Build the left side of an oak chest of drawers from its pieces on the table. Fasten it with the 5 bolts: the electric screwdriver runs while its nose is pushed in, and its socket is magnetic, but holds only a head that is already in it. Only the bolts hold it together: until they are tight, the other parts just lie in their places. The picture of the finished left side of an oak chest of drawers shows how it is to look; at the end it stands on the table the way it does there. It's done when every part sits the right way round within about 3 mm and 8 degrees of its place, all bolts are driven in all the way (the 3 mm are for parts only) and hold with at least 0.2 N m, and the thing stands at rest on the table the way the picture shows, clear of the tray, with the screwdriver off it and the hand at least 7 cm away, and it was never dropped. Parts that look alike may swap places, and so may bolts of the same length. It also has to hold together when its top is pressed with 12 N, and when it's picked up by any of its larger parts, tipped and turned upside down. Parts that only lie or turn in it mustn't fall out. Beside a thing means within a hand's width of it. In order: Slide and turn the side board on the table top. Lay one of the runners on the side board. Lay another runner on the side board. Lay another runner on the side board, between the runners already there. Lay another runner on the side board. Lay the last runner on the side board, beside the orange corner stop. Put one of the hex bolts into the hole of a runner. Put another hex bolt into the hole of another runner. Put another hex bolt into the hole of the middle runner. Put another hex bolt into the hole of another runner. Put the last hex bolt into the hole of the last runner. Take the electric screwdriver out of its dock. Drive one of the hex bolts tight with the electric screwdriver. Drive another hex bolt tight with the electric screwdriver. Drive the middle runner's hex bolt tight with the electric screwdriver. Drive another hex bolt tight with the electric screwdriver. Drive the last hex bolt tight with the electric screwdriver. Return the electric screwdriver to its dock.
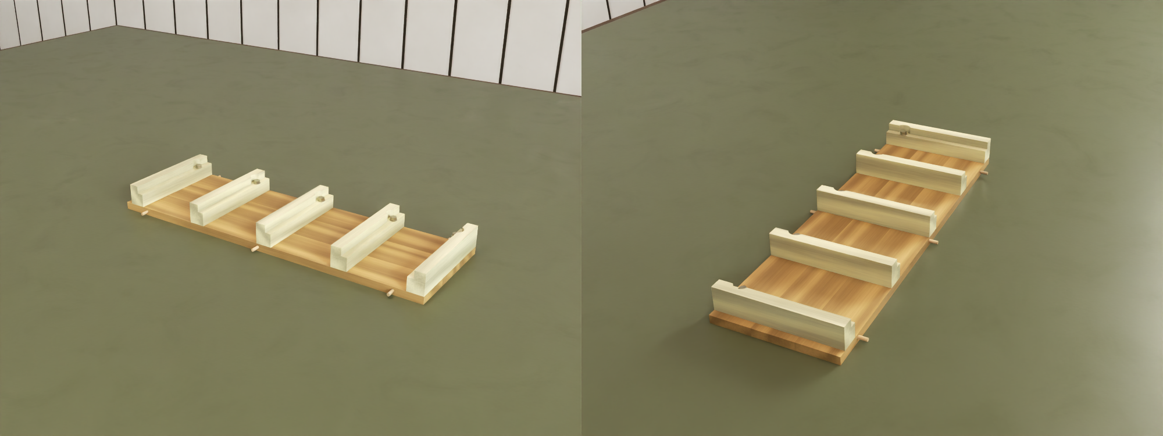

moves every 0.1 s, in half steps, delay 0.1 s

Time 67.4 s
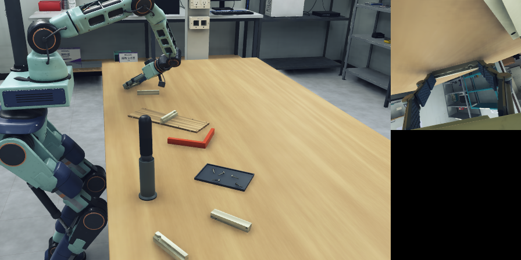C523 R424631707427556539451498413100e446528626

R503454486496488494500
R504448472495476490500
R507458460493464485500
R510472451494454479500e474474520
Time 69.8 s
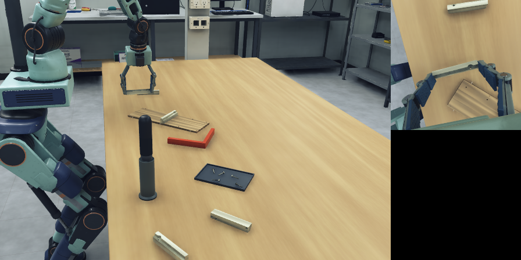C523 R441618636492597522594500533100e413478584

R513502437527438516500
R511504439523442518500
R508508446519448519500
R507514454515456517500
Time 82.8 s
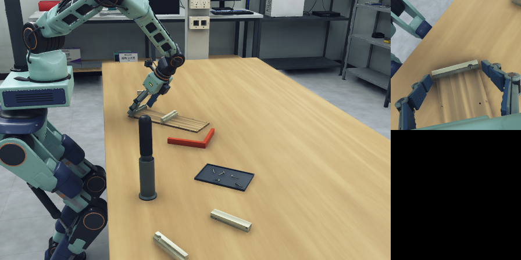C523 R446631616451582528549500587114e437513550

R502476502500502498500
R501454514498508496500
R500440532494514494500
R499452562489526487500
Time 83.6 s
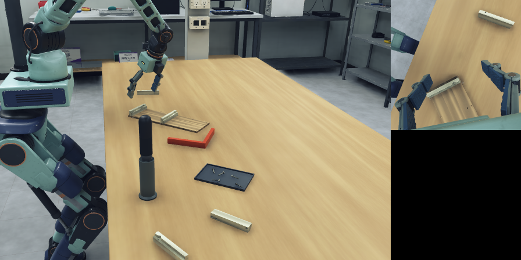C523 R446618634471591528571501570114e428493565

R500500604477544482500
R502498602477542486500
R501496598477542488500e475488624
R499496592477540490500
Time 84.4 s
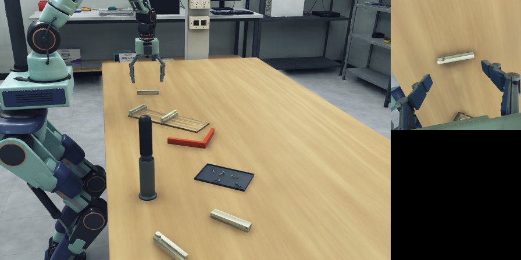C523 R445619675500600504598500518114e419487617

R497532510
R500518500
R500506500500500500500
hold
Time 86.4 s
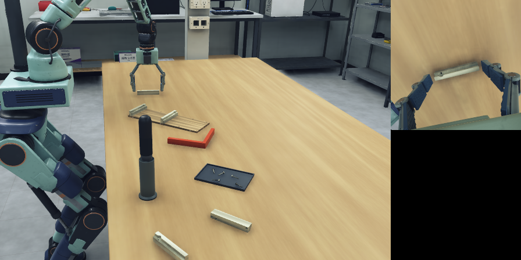C523 R445631679500600500599500513114e423495627

hold
hold
R500500500500500500478
hold
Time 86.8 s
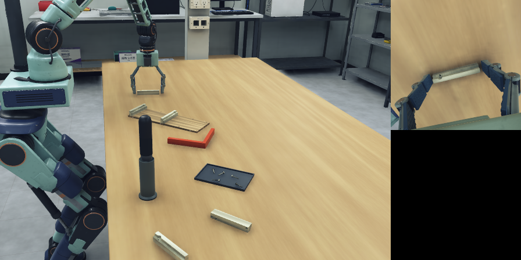C523 R445633679501600501599499512114e424496627

hold
hold
hold
hold
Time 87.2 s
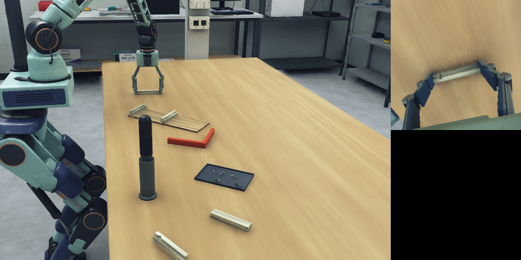C523 R445633679501600501599499512100e424496627

hold
R500500500500500500490
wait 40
R500498500
R500488500
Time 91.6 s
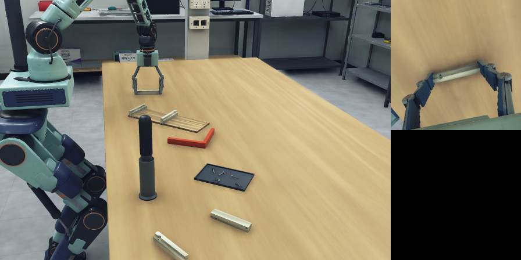C523 R445633679501600501599499512100e424496627

R500474496500502500500
R501456486500512500500
R504444474500522500500
R507450458500536500500
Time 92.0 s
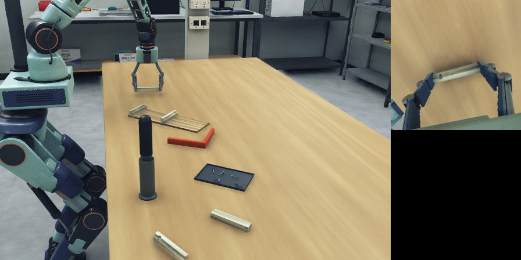C523 R445627678501600501600499509100e421492624

R510468445500550500500
R515486431500560500500
R518494423498566502500
R516496423498570502500
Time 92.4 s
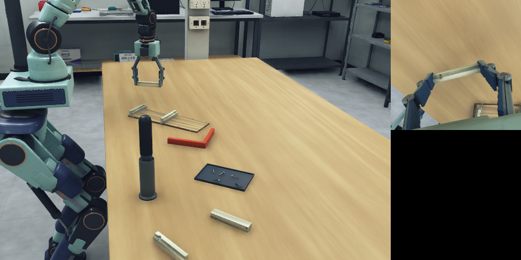C523 R447620666501600501596499473100e415484617

R514498421498572500500
R514498419498572500500
R516498421500572500500
R516500419500572500500
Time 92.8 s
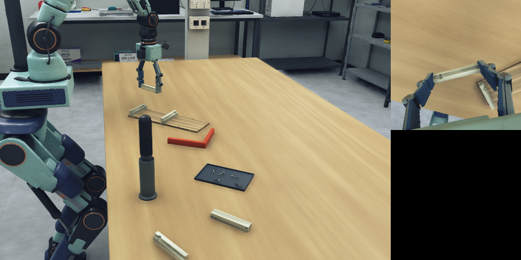C523 R451619649501600500568499427100e411480612

R516502415498572502500
R516502417498570502500
R516500419498570500500
R516498423498568500500
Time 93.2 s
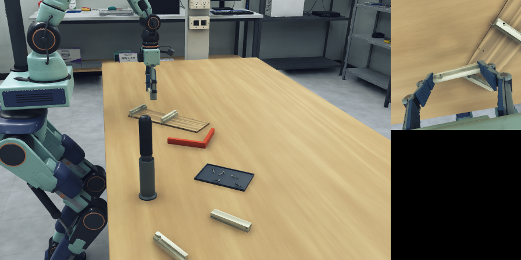C523 R454619631499600499519499402100e410478606

R515500427498566500500
R513506437500556500500
R510512445500548500500
R505526458498536500500
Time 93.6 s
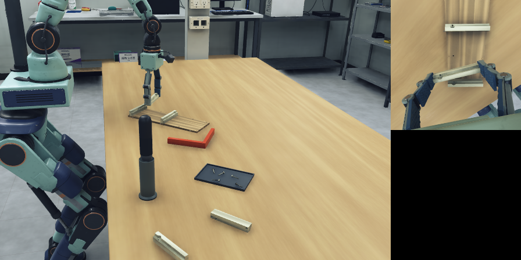C523 R458619616499600500471499404100e410478603

R504536472498526500500
R503536484
R502528494500504498500
R500516500
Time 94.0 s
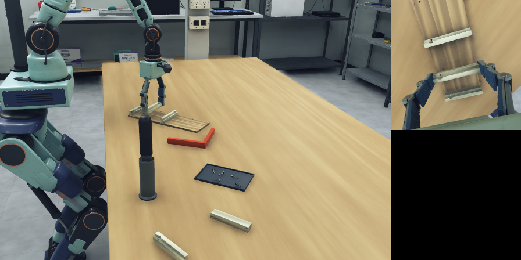C523 R459626609498600499452498412100e415481603

R500504502500500500500
R500500502
hold
hold
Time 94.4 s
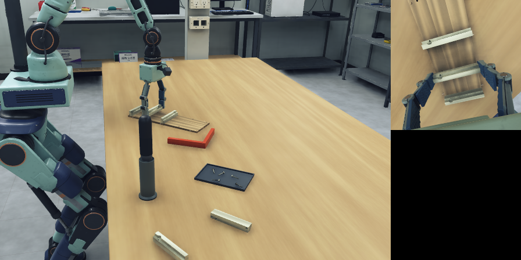C523 R459628609499600499451499413100e417482603

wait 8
R498504500
R498508500
R500508498
R500506498
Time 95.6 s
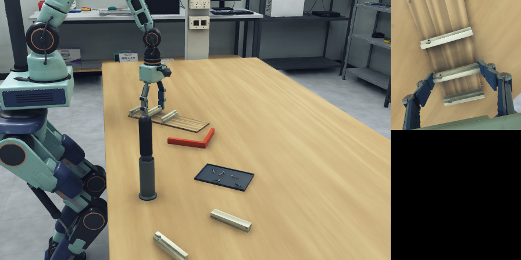C523 R459629609499600499451499413100e417482603

R500506500
R498506502
R500506500
R500506500
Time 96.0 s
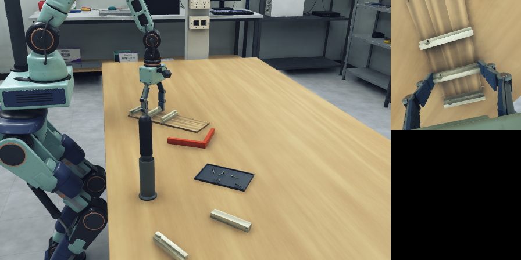C523 R459631609499600499451499413100e418483603

R500506500
R500500500
hold
hold
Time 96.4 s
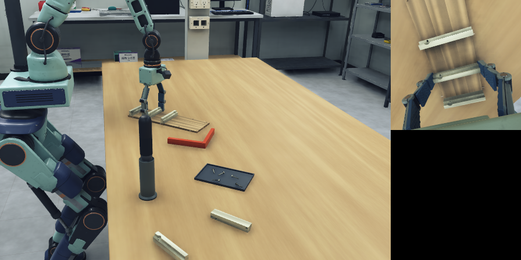C523 R459631609499600499451499413100e419483603

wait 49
R500500500500500500514
hold
hold
hold
hold
hold
hold
hold
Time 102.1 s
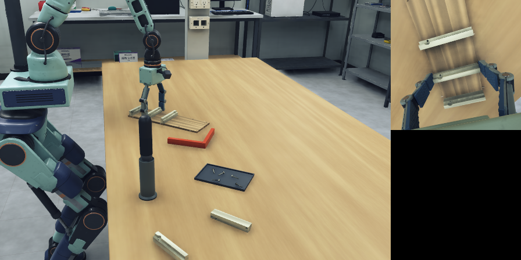C523 R459631609499600499451499413110e419483603

R500496498
R500484498
R502468494502498502500
R507448484502492504500
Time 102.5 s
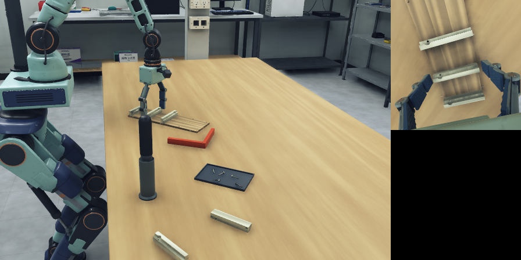C523 R459629609499600499451499413114e418482603

R517446463503482508500
R533460438507470515500
R544480419506462521500
R549494411504460522500
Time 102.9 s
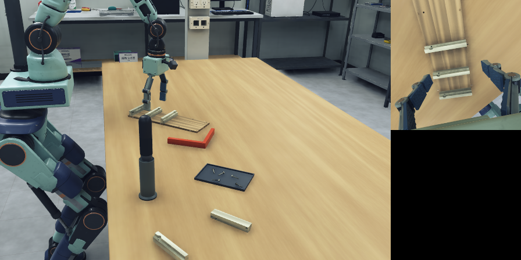C523 R463619601493600502464499407114e415480595

R549500407504458522500
R549500407502458522500
R547498409500458522500
R547498409496456522500
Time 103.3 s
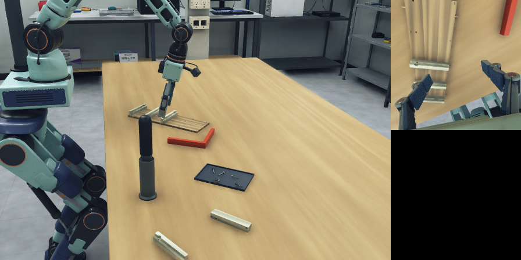C523 R473618581475597500495499400114e428489586

R547500409494456522500
R547500407492458521500
R545498407493458519500
R545498411491458519500
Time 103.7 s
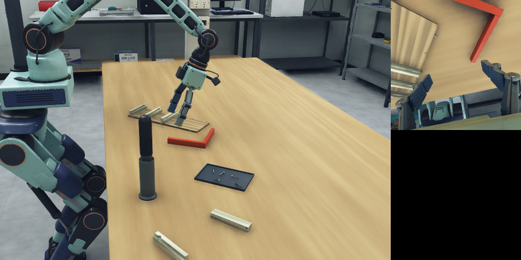C523 R484617561461591488528499404114e441504580

R547498413489458519500
R549500413487456517500
R549500411485456515500
R549500409483456515500
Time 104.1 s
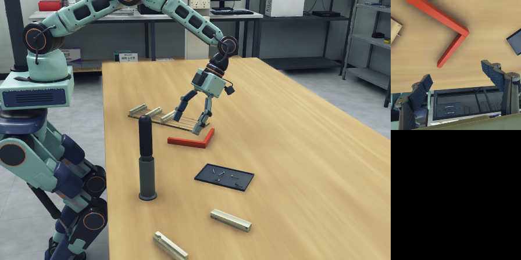C523 R494617541455583468557500418114e449519578

R546500417483460513500
R539498433485468509500
R530498448488474505500
R520500467492482503500
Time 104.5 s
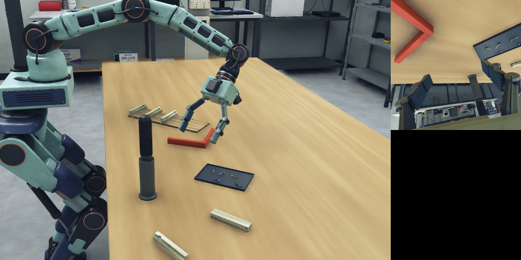C523 R503616523458574448578500437114e454531577

R513500483494488502500
hold
hold
hold
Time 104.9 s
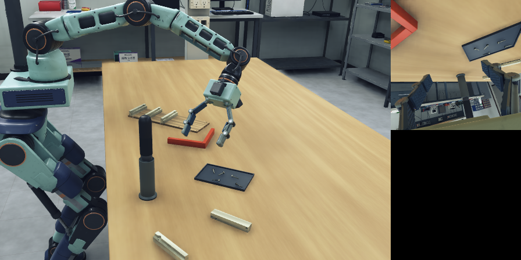C523 R506616518462571441583499445114e455533577

hold
hold
B500498500
B500495500
R500500498 B500491500
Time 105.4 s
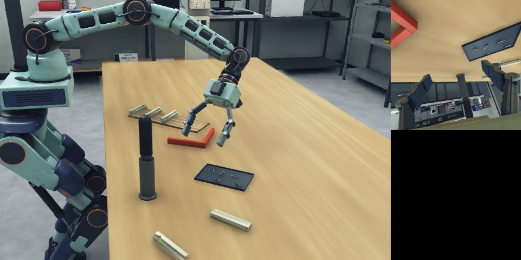C523 R506616518462571441583498445114e455533577

B500486500
B500482500
B500479500
B500476500
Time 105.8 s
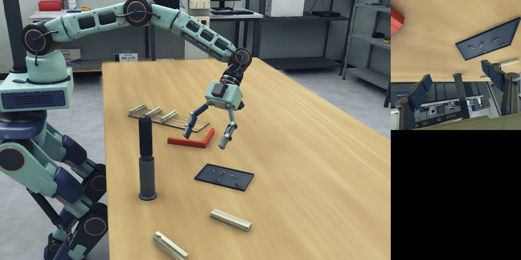C523 R508616512462571441583498445114e456533572

B500472500
B500470500
B501467501
B501466501
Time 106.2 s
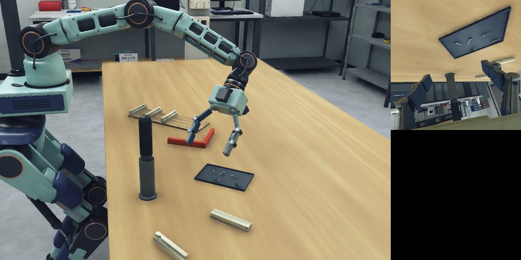C523 R510616501462571441583498445114e459533560

B500464500
B500464500
B500463500
B500463500
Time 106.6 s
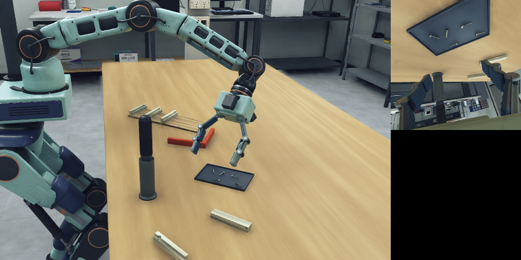C523 R514616486462571441583498445114e462533545

B500463500
B500462500
B501464500
B501466501
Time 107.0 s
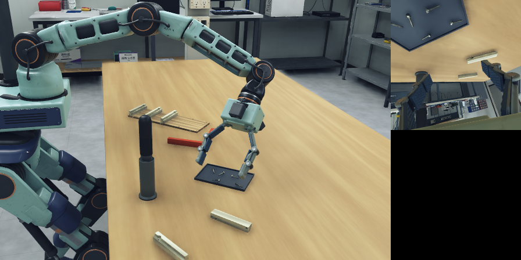C523 R518616470462571441583498445114e466533529

B500468501
B500470500
B500473500
B500477500
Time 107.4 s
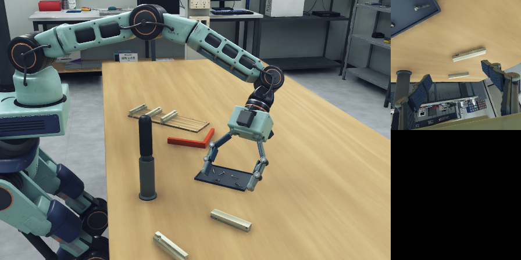C523 R522616456463571441584498445114e470533516

B500480500
B500483500
B500487500
B500491500
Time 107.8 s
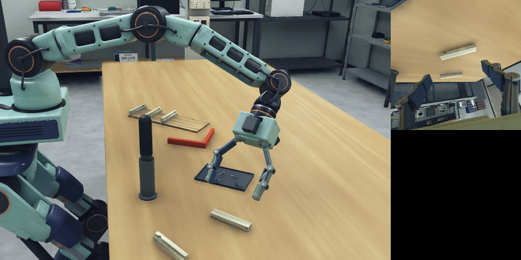C523 R524616447462571441584498445114e472533507

B500495500
hold
hold
hold
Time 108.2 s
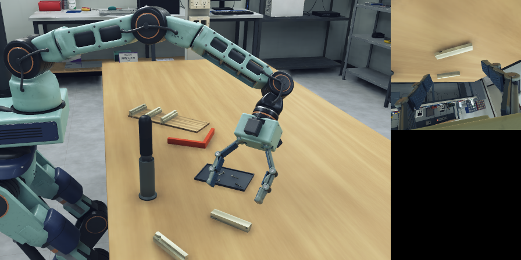C523 R525616445463571441584498445114e473533504

hold
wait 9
R500502500
R500508500
R500518498
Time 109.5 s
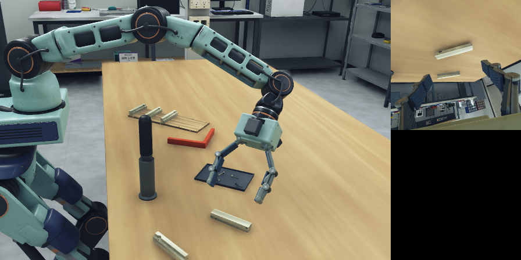C523 R525616445463571441584498445114e473533504

R502530496
R502536496
R502532498
R502520500
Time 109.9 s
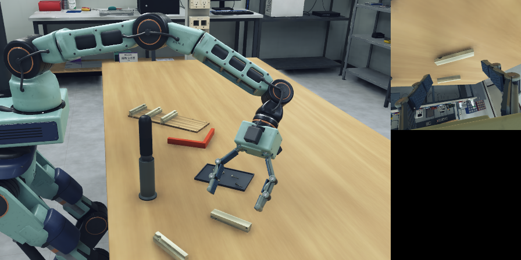C523 R525622444462571441583498445114e474537504

R500510500
hold
hold
hold
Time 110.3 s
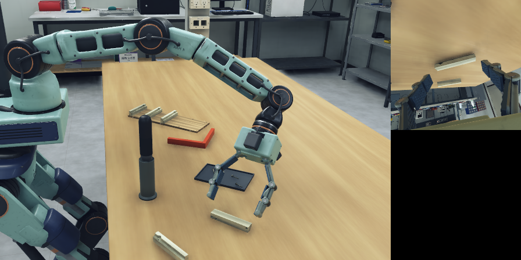C523 R525625444462571441584498445114e474539504

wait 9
R500504498
R498512496
R496522494
R497528492
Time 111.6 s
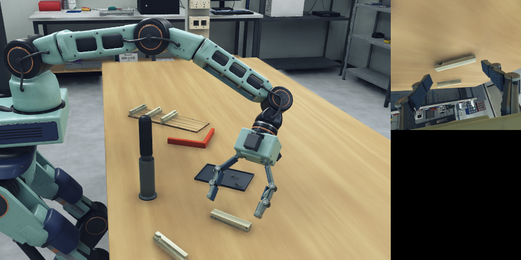C523 R525626444463571441584498445114e474540503

R497528492
R498520494
R502510498
hold
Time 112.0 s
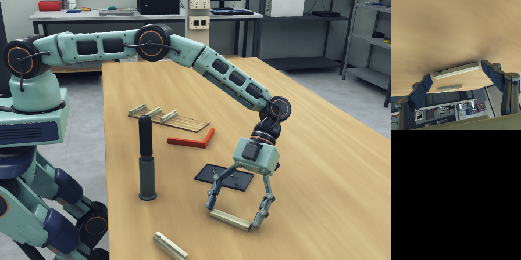C523 R524632442462571441583498445114e475543502

hold
R500500500500500500478
hold
hold
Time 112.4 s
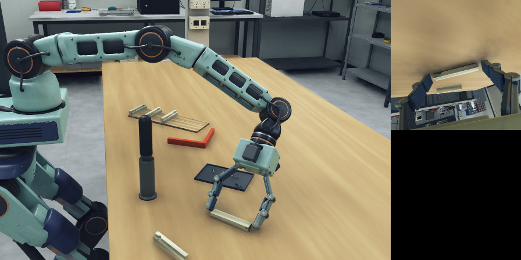C523 R524632442462571441584498445111e475544502

hold
hold
hold
hold
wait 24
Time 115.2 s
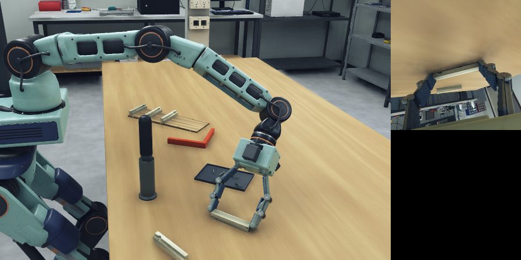C523 R524632442462571441584498445100e475544502

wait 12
R500500500
R500488500
R498472504
R495450518504504496500
R491438535509510493500
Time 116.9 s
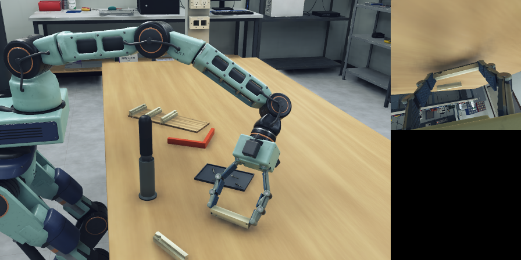C523 R524628443463572441583498445100e474541503

R485450565517520489500
R479474591521526486500
R476490603523530482500
R478498607524530480500
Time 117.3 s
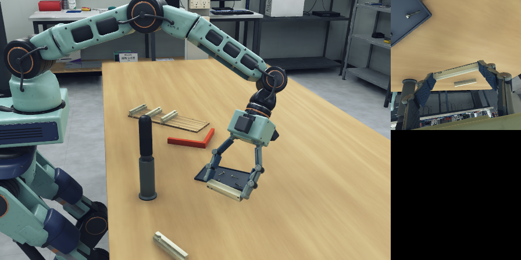C523 R520619459463582456574497433100e470526504

R478500605524530478500
R478500603522530478500
R478500605520530475500
R476502605518530475500
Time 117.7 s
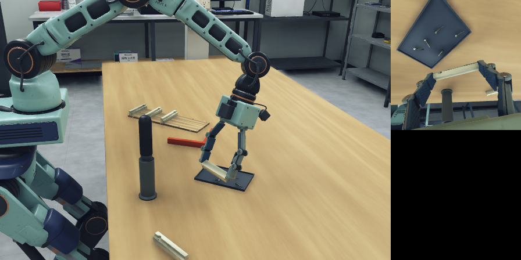C523 R515619482471593477557498418100e463511506

R474500604518530473500
R474496604516528473500
R474494602514528473500
R474496602512528473500
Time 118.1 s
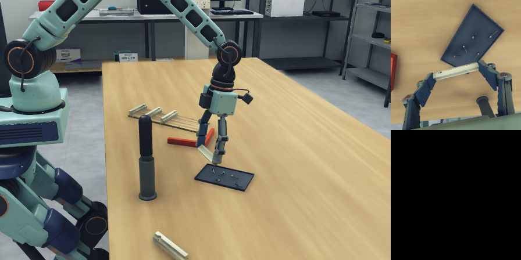C523 R510619505488599493537498407100e453496510

R475496598510528473500
R474498600510528471500
R474498602508528471500
R478498603504528470500
